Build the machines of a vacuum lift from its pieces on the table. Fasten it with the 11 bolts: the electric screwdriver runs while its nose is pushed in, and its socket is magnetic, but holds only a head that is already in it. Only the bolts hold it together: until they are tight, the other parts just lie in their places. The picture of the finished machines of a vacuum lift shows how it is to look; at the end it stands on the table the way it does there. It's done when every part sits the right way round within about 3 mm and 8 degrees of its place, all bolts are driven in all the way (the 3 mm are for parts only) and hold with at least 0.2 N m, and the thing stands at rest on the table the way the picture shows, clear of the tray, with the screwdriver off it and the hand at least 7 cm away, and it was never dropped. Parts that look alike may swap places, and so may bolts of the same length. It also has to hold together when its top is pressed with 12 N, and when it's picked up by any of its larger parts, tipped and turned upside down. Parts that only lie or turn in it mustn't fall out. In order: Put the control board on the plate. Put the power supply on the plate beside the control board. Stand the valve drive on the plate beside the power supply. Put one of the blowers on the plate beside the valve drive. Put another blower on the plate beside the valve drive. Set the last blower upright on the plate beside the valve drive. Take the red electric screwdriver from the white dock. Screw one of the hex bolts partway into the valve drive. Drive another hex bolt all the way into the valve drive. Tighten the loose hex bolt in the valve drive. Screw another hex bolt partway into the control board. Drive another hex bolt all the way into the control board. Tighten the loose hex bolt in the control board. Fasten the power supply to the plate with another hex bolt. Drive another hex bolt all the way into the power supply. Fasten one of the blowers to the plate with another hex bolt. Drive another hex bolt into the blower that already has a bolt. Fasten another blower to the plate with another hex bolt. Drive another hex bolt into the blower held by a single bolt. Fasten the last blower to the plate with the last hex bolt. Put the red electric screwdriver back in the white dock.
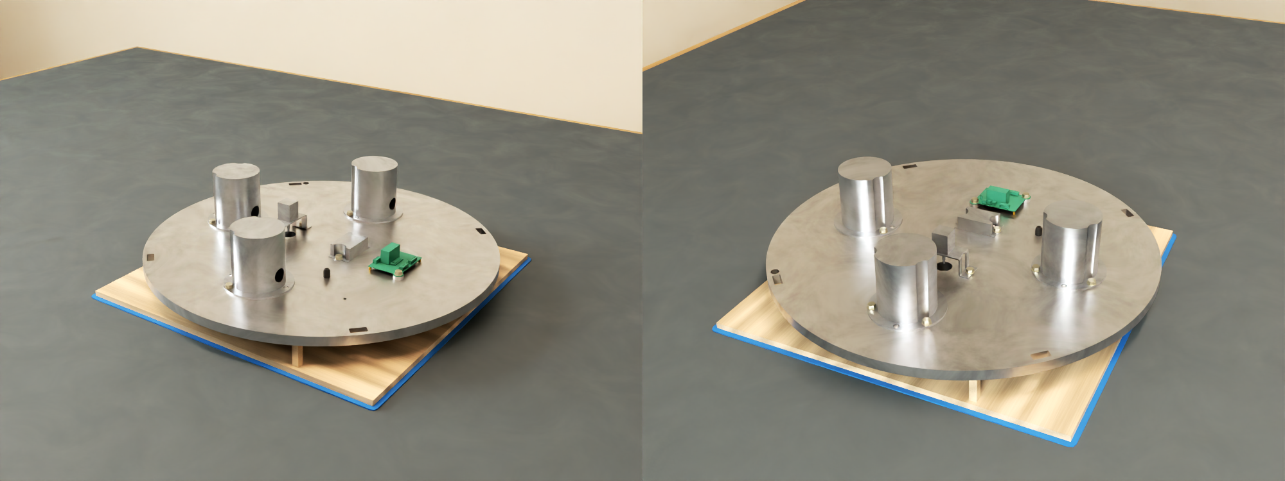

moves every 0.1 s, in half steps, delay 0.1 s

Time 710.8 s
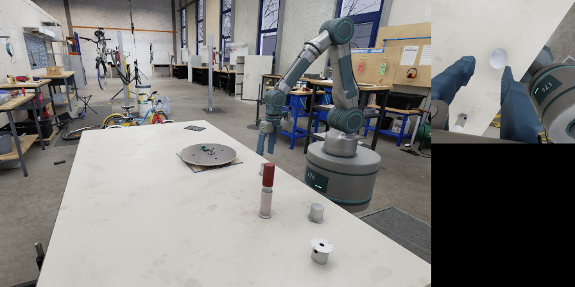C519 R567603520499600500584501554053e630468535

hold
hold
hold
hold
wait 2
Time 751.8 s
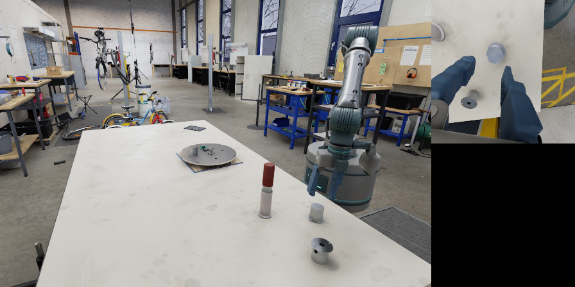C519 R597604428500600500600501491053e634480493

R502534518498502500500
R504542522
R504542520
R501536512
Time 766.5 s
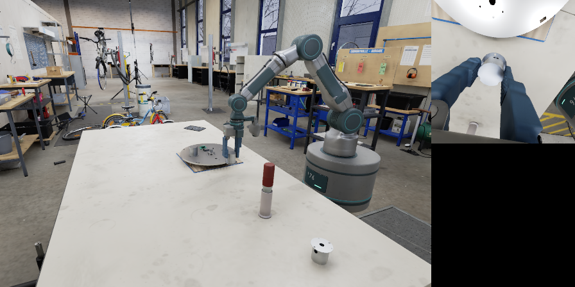C519 R525608526501600500594499535043e600484534

R439488581501488503500
R442488578501490503500
R455494563501492503500
R469506543501494503500
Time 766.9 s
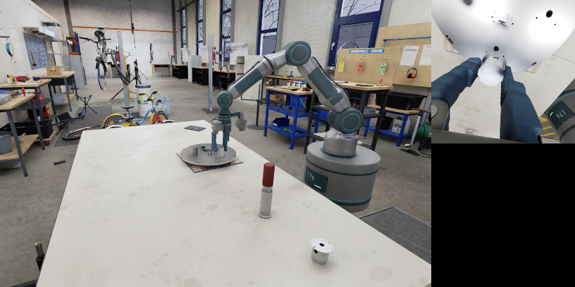C519 R512607543501600500590500543043e593490542

R485516522
R495520506
R501512498
R504502497
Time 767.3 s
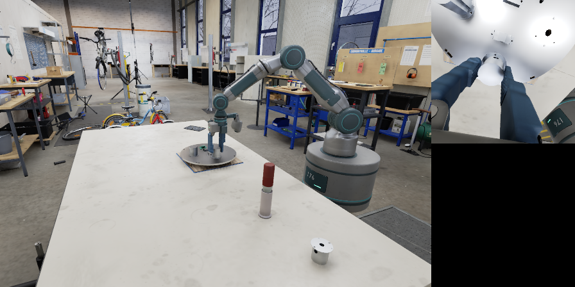C519 R509611548500600500590500545043e589494545

R503496499
hold
hold
hold
hold
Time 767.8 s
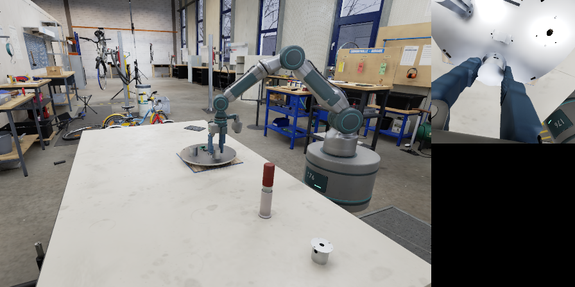C519 R509612548500600500590500544043e588494545

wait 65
R503496499499500502500
R502496501
R502498501
R502498501
R503500499
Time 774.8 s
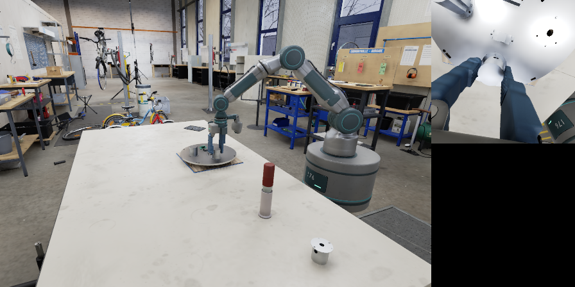C519 R509613548500600500590500544043e588494545

R503500499499500502500
hold
hold
R502498501
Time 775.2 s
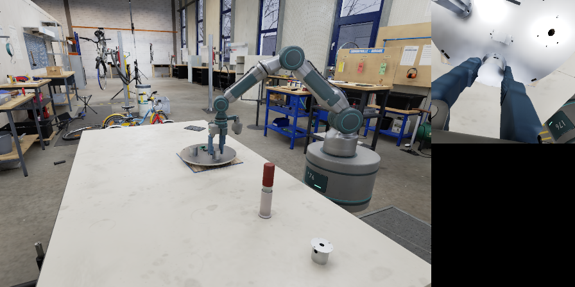C519 R509613548499600500590501544043e588495546

hold
R501498498
hold
hold
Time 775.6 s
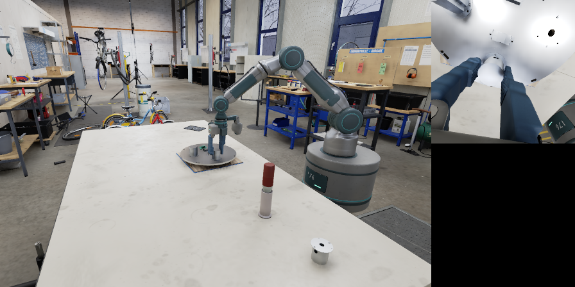C519 R509614548500600500590500544043e588495546

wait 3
R501500498500500500515
R501500498500500500506
hold
hold
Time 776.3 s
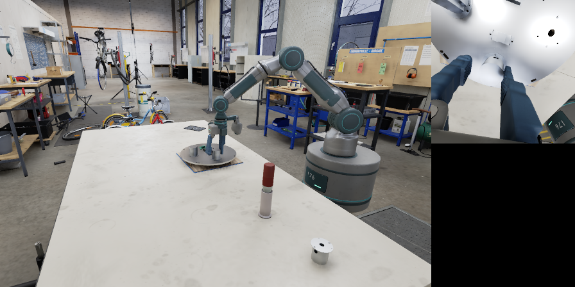C519 R509614548500600500590500545052e587495546

hold
hold
R503494499
R504488500
R506470501
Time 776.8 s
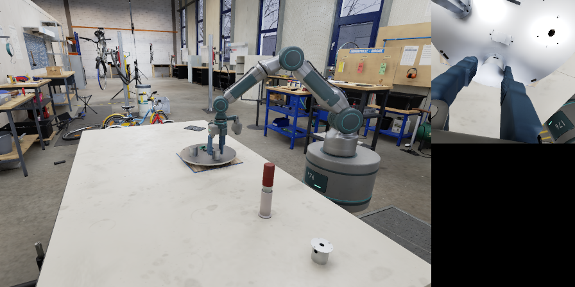C519 R509614548500600500590500545049e587495546

R506450501
R504442500
R503450499
R503466499
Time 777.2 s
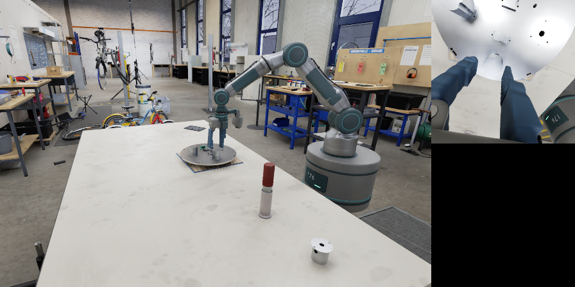C519 R509604548500600500590500545049e591491546

hold
hold
hold
hold
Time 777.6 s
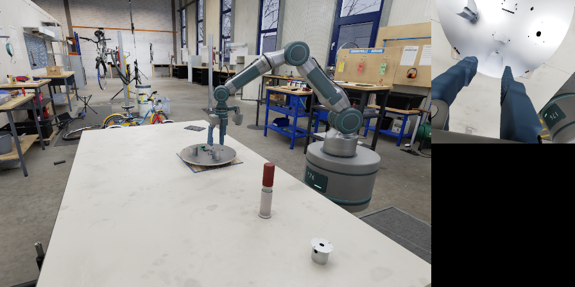C519 R509601548500600500590500545049e593490546

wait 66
B505501500
B513502500
B516502500
B510501500
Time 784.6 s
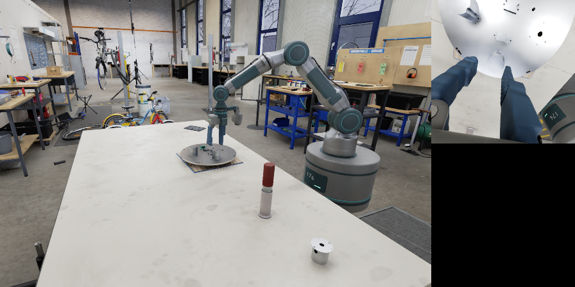C519 R508601547500600500590500545049e590490544

hold
R508492502499500502500 B501500500
B502501500
B503501500
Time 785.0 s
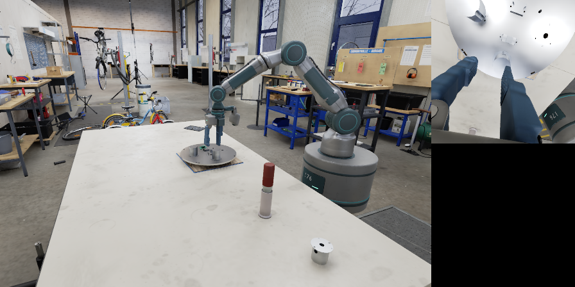C519 R505601546500600499590501545049e588490543

B504501500
B505500500
B506501500
B507501500
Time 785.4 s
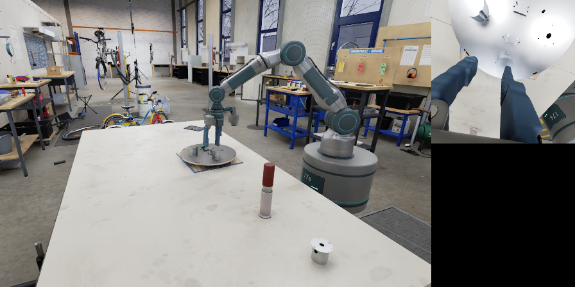C519 R503601544500600500590500545049e586490542

B507501500
B508501500
B509501500
B509501500
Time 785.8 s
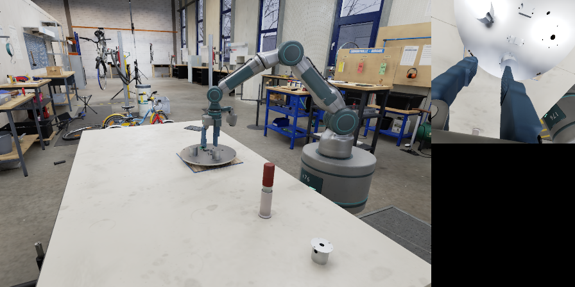C519 R501601543500600499590500545049e584490541

B509502500
B510502500
B511502500
B511501500
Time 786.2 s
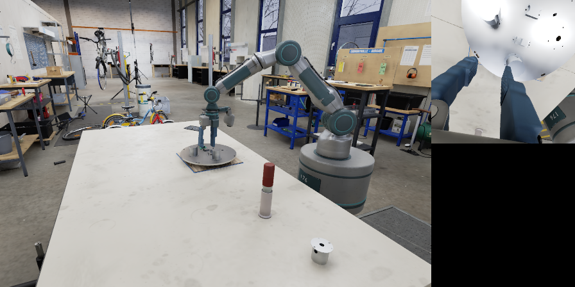C519 R497601540500600500590500545049e580490538

B511501500
B511502500
B511502500
B510502500
